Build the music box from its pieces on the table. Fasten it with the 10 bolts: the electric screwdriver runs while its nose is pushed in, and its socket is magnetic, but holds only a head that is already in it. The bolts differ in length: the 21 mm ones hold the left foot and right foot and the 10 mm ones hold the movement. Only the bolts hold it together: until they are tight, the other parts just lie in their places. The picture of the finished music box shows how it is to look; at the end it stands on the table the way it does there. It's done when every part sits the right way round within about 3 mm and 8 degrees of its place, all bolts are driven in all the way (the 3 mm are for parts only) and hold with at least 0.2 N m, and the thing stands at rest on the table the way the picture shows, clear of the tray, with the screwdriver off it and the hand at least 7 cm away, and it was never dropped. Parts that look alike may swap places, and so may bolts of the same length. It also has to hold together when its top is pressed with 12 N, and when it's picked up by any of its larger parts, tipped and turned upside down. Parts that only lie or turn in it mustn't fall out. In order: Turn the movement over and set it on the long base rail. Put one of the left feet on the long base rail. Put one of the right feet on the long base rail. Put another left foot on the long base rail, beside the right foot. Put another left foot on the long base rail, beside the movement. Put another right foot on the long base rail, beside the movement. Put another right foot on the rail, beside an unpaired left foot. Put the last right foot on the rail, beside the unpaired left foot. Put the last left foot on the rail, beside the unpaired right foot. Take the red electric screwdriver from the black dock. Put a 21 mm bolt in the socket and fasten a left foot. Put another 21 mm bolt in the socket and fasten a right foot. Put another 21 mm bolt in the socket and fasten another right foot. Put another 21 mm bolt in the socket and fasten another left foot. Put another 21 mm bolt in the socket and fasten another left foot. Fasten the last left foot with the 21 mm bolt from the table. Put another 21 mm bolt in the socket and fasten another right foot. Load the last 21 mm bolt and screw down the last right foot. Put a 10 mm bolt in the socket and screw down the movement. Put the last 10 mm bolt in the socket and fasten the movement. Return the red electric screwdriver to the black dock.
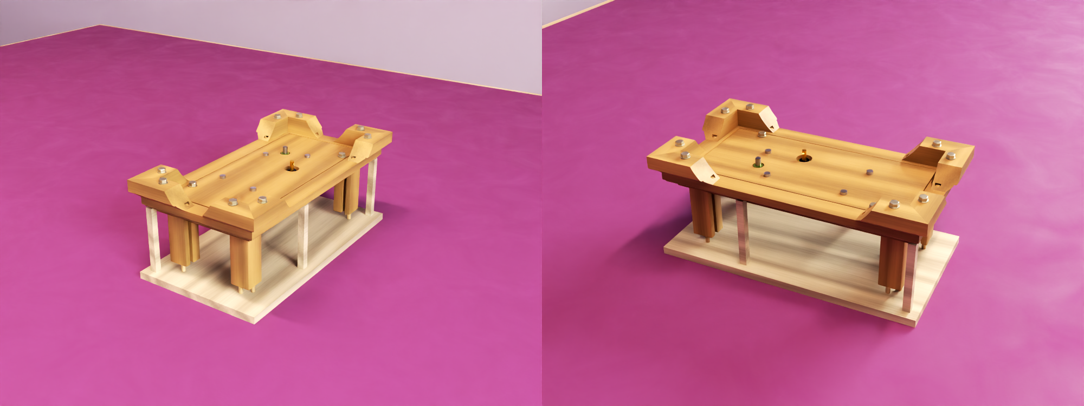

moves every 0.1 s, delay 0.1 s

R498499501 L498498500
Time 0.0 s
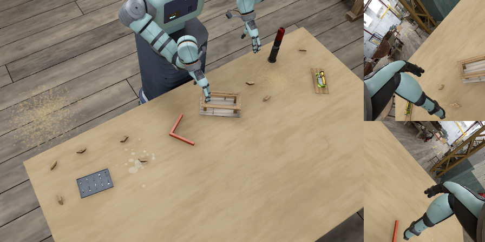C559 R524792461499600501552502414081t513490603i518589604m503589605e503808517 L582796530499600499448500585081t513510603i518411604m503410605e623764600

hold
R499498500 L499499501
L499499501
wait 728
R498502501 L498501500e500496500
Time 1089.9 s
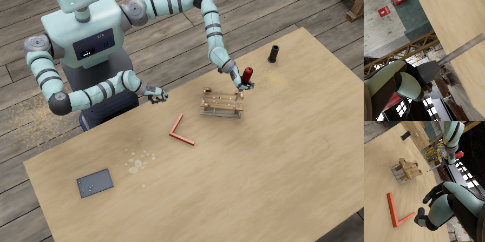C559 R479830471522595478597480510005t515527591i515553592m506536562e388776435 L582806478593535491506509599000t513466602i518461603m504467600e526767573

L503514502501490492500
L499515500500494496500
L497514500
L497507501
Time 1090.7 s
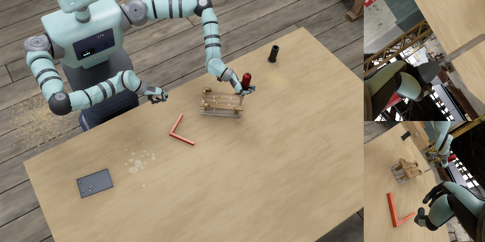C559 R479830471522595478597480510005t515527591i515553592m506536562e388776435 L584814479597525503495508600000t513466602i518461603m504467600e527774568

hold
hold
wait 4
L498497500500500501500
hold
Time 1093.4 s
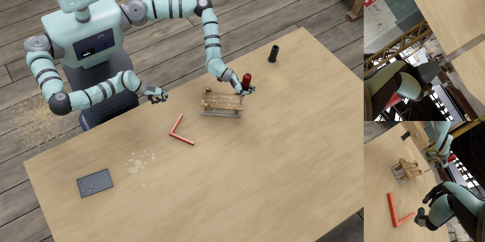C559 R479830471522595478597480510005t515527591i515553592m506536562e388776435 L584814479597526502495508600000t513466602i518461603m504467600e527774568

hold
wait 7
L497497501
L495498502
L495498502
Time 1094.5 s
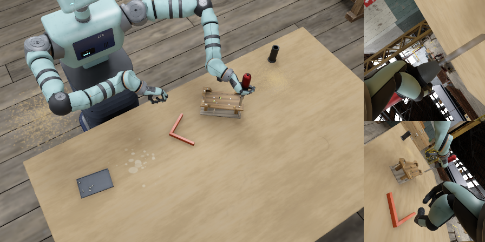C559 R479830471522595478597480510005t515527591i515553592m506536562e388776435 L584814479597526502495508600000t513466602i518461603m504467600e527774568

L495498501
L496497501
L497497501
hold
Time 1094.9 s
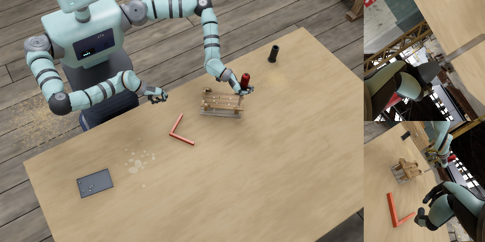C559 R479830471522595478597480510005t515527591i515553592m506536562e388776435 L583814479597526502495508600000t513466602i518461603m504467600e527774568

hold
hold
hold
hold
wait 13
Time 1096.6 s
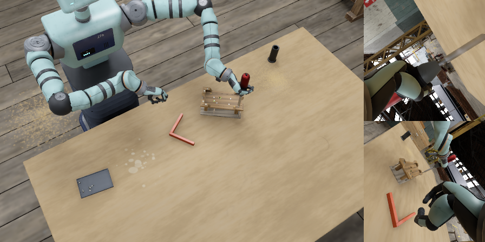C559 R479830471522595478597480510005t515527591i515553592m506536562e388776435 L583814479597526502495508600000t513466602i518461603m504467600e527774568

hold
hold
hold
hold
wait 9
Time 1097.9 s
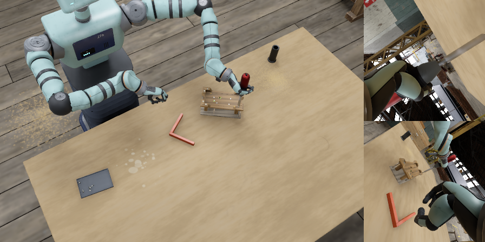C559 R479830471522595478597480510005t515527591i515553592m506536562e388776435 L583814479597526502495508600000t513466602i518461603m504467600e527774568

hold
hold
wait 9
L499497501
hold
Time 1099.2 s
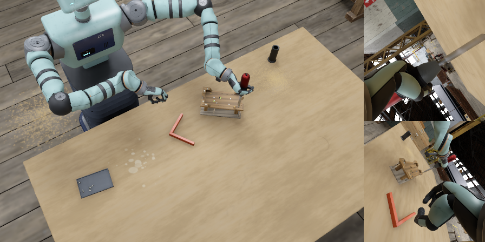C559 R479830471522595478597480510005t515527591i515553592m506536562e388776435 L583814479597526502495508600000t513466602i518461603m504467600e527774568

L498498501
L497499501
L498499500
L498499500
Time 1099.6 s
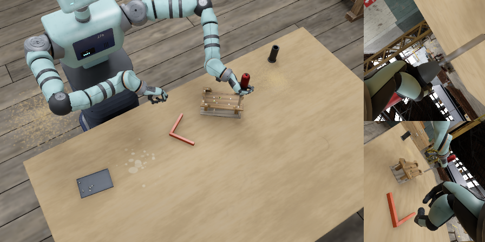C559 R479830471522595478597480510005t515527591i515553592m506536562e388776435 L583815480597526502495508600000t513466602i518461603m504467600e527774569

L498499501
L498499501
L499499501
L499500500
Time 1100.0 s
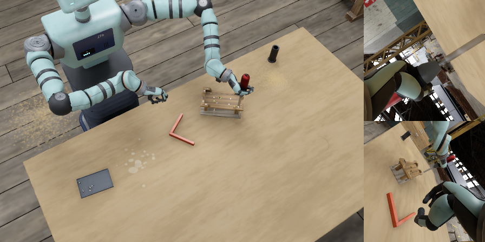C559 R479830471522595478597480510005t515527591i515553592m506536562e388776435 L583816480597526502495508600000t513466602i518461603m504467600e527775568

L498500500
L498500500
L498500500
L498500500
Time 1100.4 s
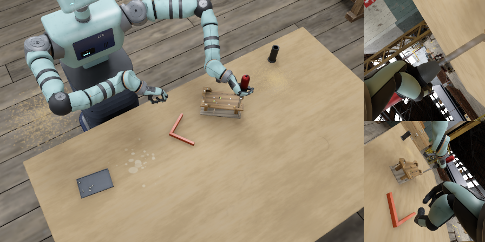C559 R479830471522595478597480510005t515527591i515553592m506536562e388776435 L583817479597526502495508600000t513466602i518461603m504467600e527776568

L497500501
L497500501
L498499501
L498499501
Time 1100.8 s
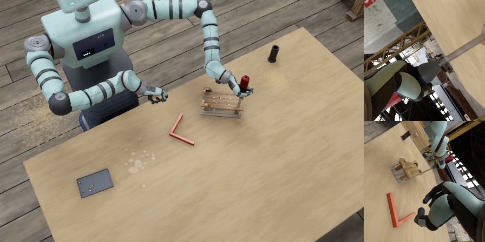C559 R479830471522595478597480510005t515527591i515553592m506536562e388776435 L583819479597526502495508600000t513466602i518461603m504467600e527776568

L498499501
hold
L498497500
L499497500
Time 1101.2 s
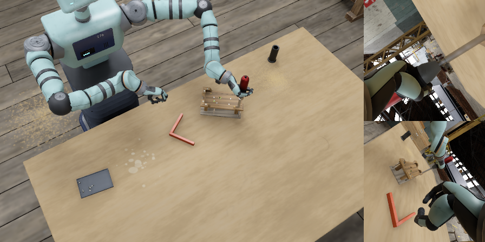C559 R479830471522595478597480510005t515527591i515553592m506536562e388776435 L583819480596526502495508600000t513466602i518461603m504467600e527777568

hold
hold
hold
hold
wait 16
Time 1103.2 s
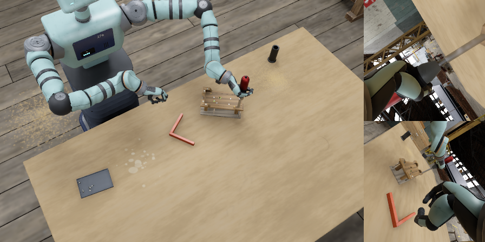C559 R479830471522595478597480510005t515527591i515553592m506536562e388776435 L583819480596526502495508600000t513466602i518461603m504467600e527777568

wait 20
L498498501
L498500501
L498501500
L498501500
hold
hold
hold
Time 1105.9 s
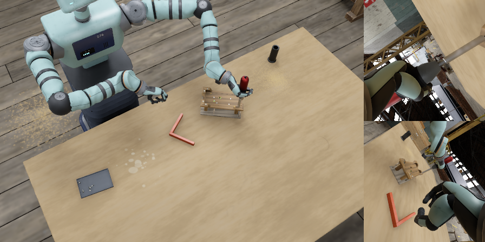C559 R479830471522595478597480510005t515527591i515553592m506536562e388776435 L583819480596527502495508600000t513466602i518461603m504467600e527777567

hold
L499500501
hold
hold
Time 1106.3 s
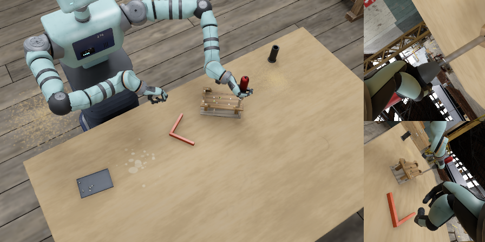C559 R479830471522595478597480510005t515527591i515553592m506536562e388776435 L583819480596527502495508600000t513466602i518461603m504467600e527777567

hold
L499501500
hold
hold
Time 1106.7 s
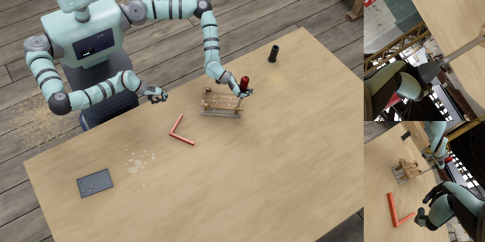C559 R479830471522595478597480510005t515527591i515553592m506536562e388776435 L583820480596527502495508600000t513466602i518461603m504467600e527777567

hold
hold
hold
hold
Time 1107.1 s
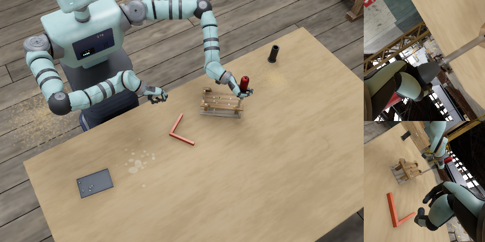C559 R479830471522595478597480510005t515527591i515553592m506536562e388776435 L583820480596527503495508600000t513466602i518461603m504467600e527777567

L498501501
hold
hold
hold
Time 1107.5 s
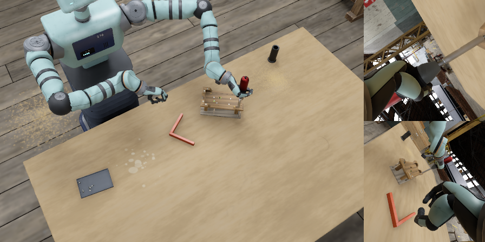C559 R479830471522595478597480510005t515527591i515553592m506536562e388776435 L583820480596527502495508600000t513466602i518461603m504467600e527777567

hold
hold
hold
hold
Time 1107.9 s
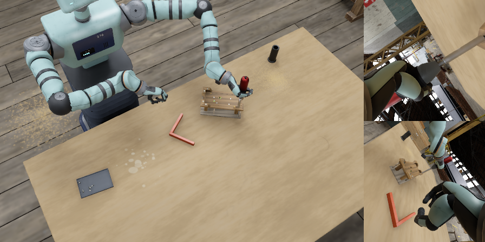C559 R479830471522595478597480510005t515527591i515553592m506536562e388776435 L583820480596527502495508600000t513466602i518461603m504467600e527777567

hold
hold
R498499500
R493501494500501500500
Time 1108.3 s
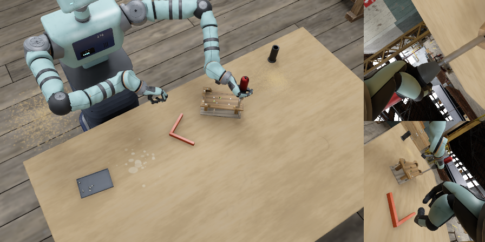C559 R479830471522595478597480510005t515527591i515553592m506536562e388776435 L583820480596527502495508600000t513466602i518461603m504467600e527777567

R487504486501503500500 L498500500
R479506478502504500500
R473508471502506501500
R470509467502507501500
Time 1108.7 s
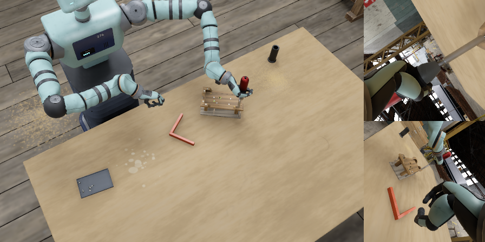C559 R474832466521595479598480506005t515527591i515553592m506536562e381778432 L583820480596527502495508600000t513466602i518461603m504467600e527777567

R468509465502507501500
R467508464503508502500e463498491
R467508464503509502500
R467509465503509502500 L499500501
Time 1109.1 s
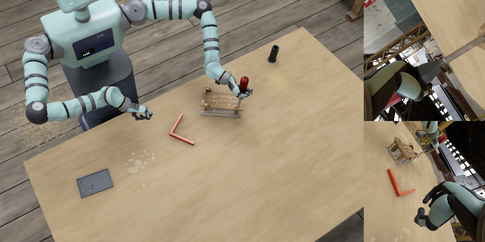C559 R460836450517597481598481494005t515527591i515553592m506536562e365780427 L583820480596527502495508600000t513466602i518461603m504467600e527777567

R467510464503509501500
R468508464503509501500
R468507464503509502500e471494500
R467507464503509502500
